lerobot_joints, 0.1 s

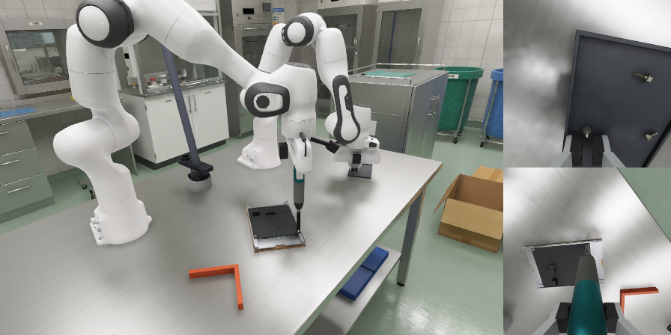R joints 19 11 18 121 -5 48 -6, 522 -26 229, 0 1 -100, 70 -71 -1, 31. L joints -2 24 -14 149 34 10 -107, 440 519 16, 0 0 -100, 86 52 -1, 9. Camera 964 -655 585, -64 65 -41, 73 69 -5
{"right_j1.pos": 18.9, "right_j2.pos": 11.2, "right_j3.pos": 17.5, "right_j4.pos": 120.9, "right_j5.pos": -4.6, "right_j6.pos": 48.3, "right_j7.pos": -6.0, "right_grip.pos": 39, "left_j1.pos": -1.8, "left_j2.pos": 23.7, "left_j3.pos": -13.9, "left_j4.pos": 148.9, "left_j5.pos": 34.2, "left_j6.pos": 9.9, "left_j7.pos": -107.2, "left_grip.pos": 11}

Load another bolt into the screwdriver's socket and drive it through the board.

{"right_j1.pos": 18.6, "right_j2.pos": 11.0, "right_j3.pos": 17.4, "right_j4.pos": 121.2, "right_j5.pos": -4.4, "right_j6.pos": 48.3, "right_j7.pos": -6.4, "right_grip.pos": 0, "left_j1.pos": -1.8, "left_j2.pos": 23.7, "left_j3.pos": -13.9, "left_j4.pos": 149.0, "left_j5.pos": 34.2, "left_j6.pos": 9.8, "left_j7.pos": -107.2, "left_grip.pos": 0}
